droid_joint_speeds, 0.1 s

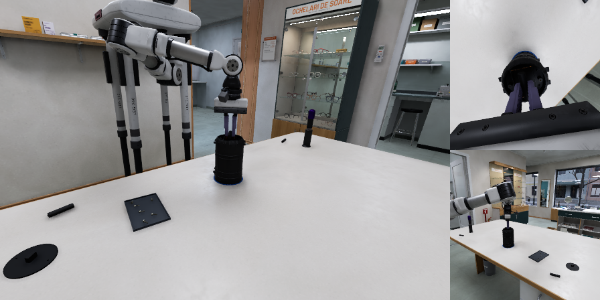R joints 55 109 -99 108 -74 76 95, 720 -15 182, 0 1 -100, -71 -70 -1, 13. Torso joints 651. Base. Camera 1261 -509 377, -71 62 -34, 65 76 3

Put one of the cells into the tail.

[-0.01, -0.03, -0.05, 0.01, -0.04, -0.04, 0.01, 0.91, 0.000, 0.000, 0.000, 0.00]
